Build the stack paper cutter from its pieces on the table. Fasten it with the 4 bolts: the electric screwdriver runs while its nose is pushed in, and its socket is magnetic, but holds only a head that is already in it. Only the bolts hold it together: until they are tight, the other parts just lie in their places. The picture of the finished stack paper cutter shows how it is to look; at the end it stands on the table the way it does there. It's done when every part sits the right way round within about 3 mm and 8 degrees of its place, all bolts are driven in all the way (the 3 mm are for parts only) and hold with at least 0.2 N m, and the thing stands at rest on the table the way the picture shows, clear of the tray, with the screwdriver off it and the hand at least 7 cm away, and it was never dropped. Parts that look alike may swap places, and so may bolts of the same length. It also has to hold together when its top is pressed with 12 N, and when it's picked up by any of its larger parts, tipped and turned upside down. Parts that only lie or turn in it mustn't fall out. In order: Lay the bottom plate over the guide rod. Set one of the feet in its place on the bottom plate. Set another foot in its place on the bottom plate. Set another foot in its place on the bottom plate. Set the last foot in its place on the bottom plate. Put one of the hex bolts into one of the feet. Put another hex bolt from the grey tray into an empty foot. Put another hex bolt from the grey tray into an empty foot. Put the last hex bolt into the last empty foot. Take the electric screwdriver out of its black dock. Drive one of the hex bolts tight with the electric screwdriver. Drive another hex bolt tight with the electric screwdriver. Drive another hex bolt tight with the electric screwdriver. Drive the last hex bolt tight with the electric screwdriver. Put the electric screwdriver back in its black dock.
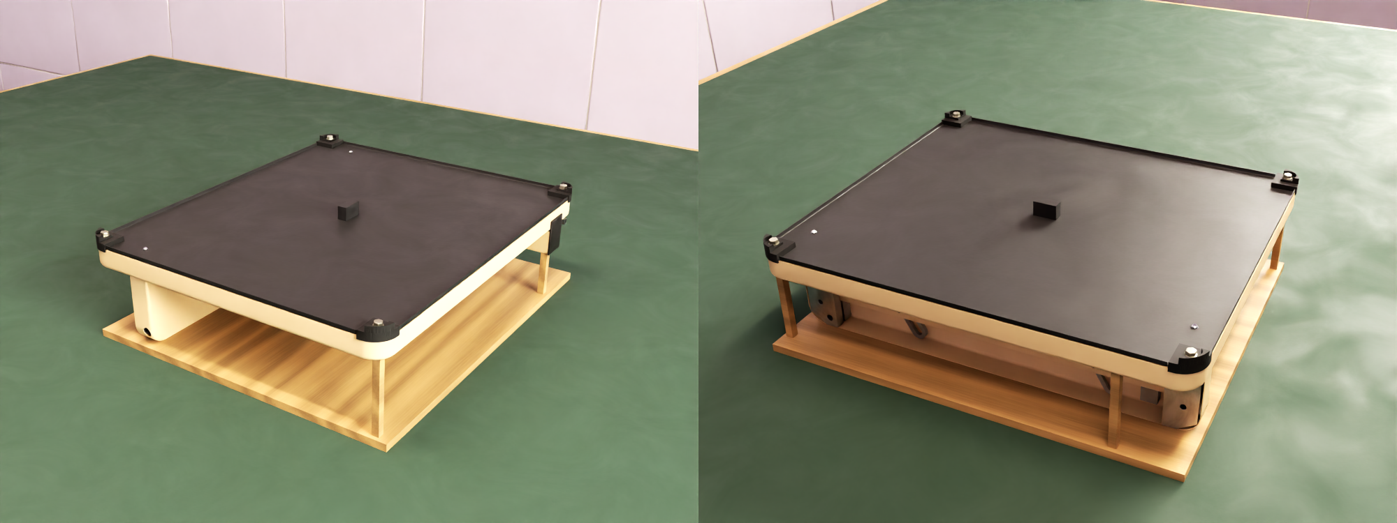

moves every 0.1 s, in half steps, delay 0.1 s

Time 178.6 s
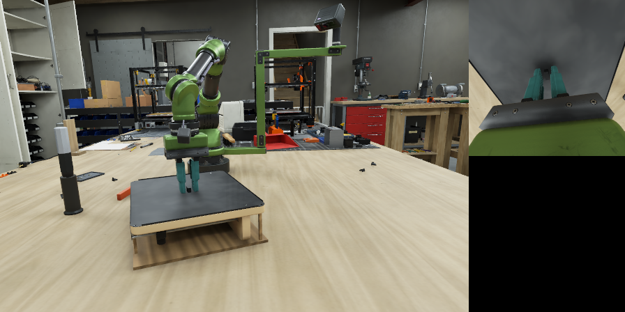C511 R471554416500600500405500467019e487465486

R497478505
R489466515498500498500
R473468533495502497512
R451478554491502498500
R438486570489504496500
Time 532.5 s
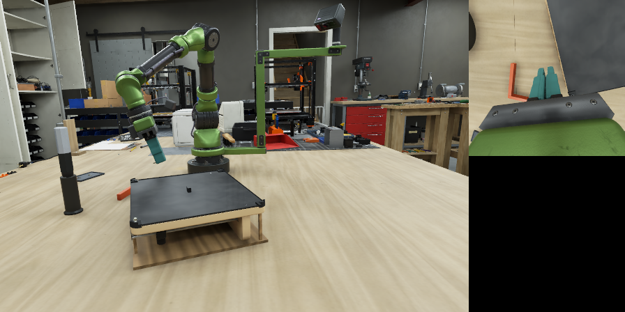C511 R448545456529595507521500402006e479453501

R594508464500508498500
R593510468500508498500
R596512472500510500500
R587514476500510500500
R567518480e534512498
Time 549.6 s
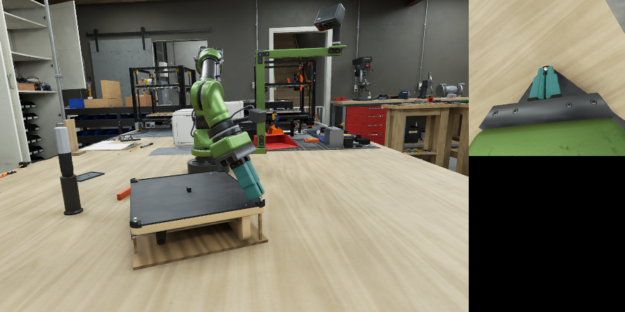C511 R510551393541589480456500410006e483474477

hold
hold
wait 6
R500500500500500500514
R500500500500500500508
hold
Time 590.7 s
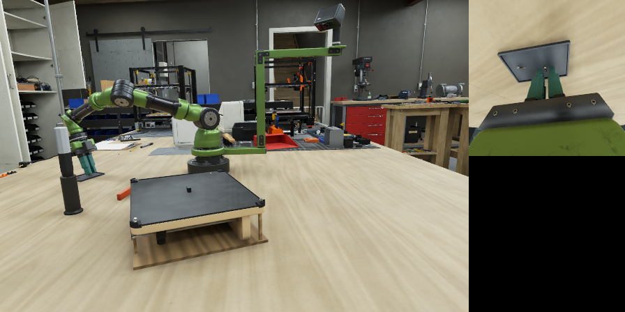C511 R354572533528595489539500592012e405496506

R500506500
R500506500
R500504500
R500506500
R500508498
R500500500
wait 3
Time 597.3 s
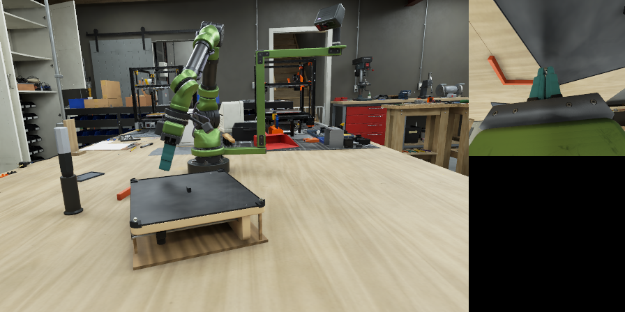C511 R454548443470595494522501402006e484450509

R538516471500464498500
R519516485500482500500
R505514495500494500500
R500510500
hold
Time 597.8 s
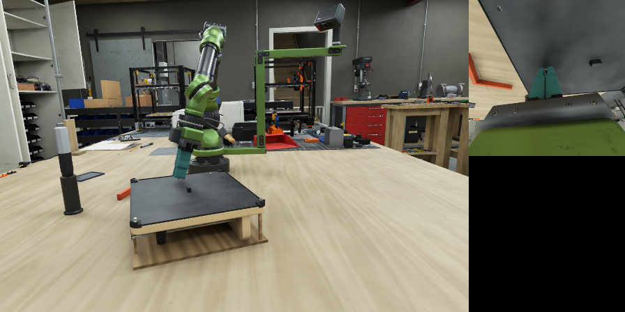C511 R461552437473595487543500410006e485451506

R500500500
hold
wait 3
R500502500
R500504500
R500506500
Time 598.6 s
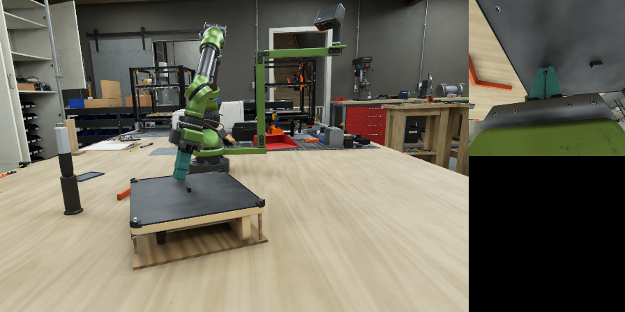C511 R461552437473595487543500410006e485451506

R500506500
hold
R500504500
R498506502
R500500500
hold
R500500500
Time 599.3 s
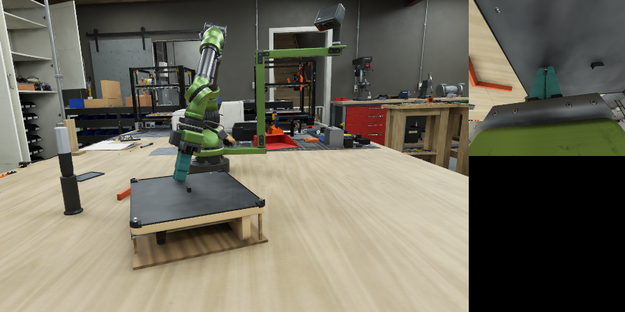C511 R461553437473595487543500409006e485451506

hold
hold
hold
R500500500500500500514
R500500500500500500505
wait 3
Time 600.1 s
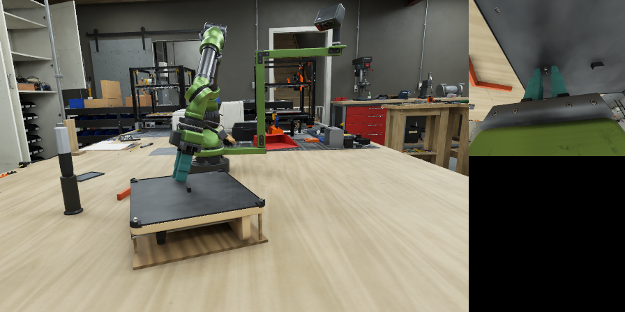C511 R461553437473595487543500410011e485451506

hold
hold
R498494500
R498488500
R498484498
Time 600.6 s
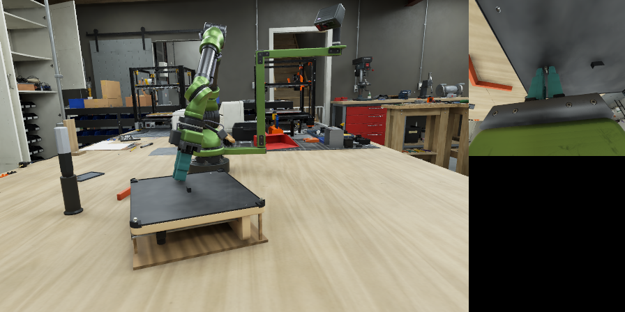C511 R461553437473595487543500410011e485451506

R495484497
R495488497
R498492498
R500494500
hold
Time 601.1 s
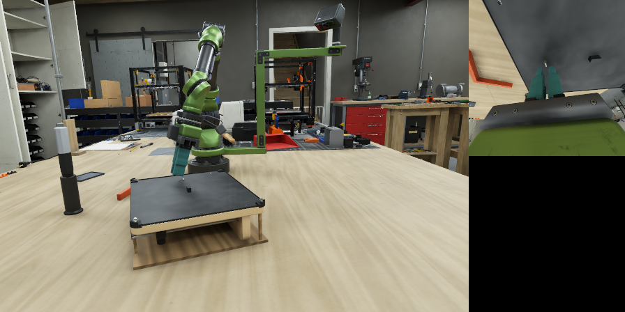C511 R460549437473595487543500409011e484450508

hold
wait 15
R500502500499500504500
R502502500496500509500
R504504501491502516500
R505508503489504525500
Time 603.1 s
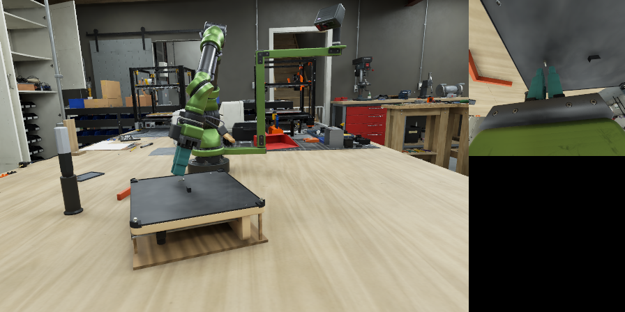C511 R460549437468594485543500409011e485450508

R505508503487504532500
R502504502485502532500
R502502500485500532500
R502500500485500534500e556522502
R502500502485500532500e549522499
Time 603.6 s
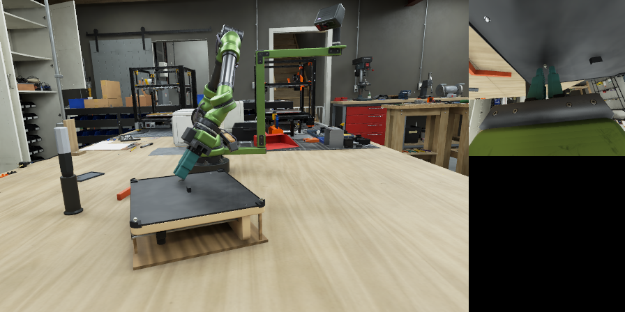C511 R461551437443579475541500409011e498453510

R502502502486500530500e547524497
R502502500489500525500e540524495
R500500500492500518500
R500500500494500510500e512508497
hold
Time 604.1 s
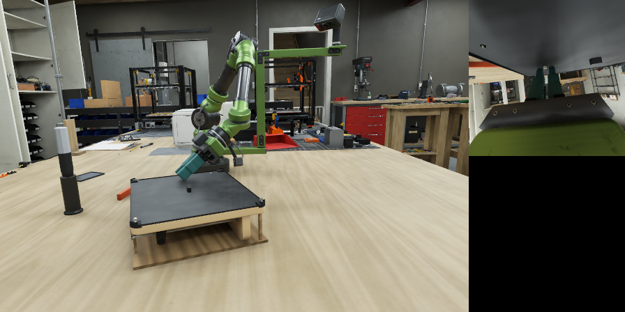C511 R461551437427560467541500409011e510459509

hold
hold
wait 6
R500500502
hold
R500502502e493498495
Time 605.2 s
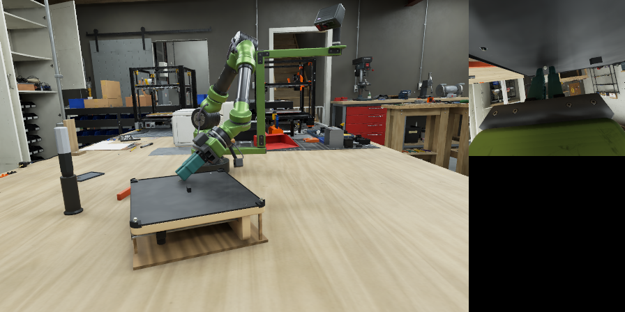C511 R461551438427560467541500409011e509459509

R500504500
R500504500e490498492
R500504500
R500504500e490498492
R500506500
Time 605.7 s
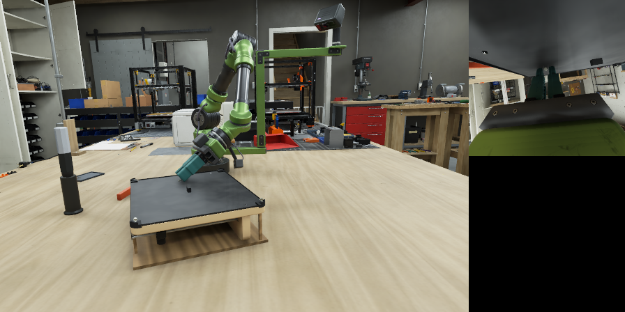C511 R461552438427560467541500409011e507459508

R500500500e504502501
hold
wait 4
R500500500500500500489
hold
hold
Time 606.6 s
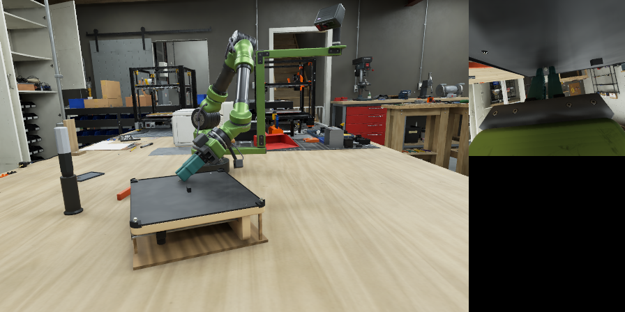C511 R461552438427560467541500409011e508459508

hold
hold
hold
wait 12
R500494500
R500486500e482488504
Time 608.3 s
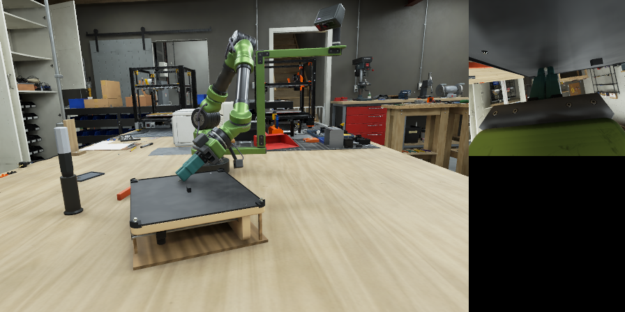C511 R461551438427560467541500409006e508459508

R502476502503498495500
R505470503506496490500e446466516
R514480507512488479500
R524494513519480465500
R533502517525474455500
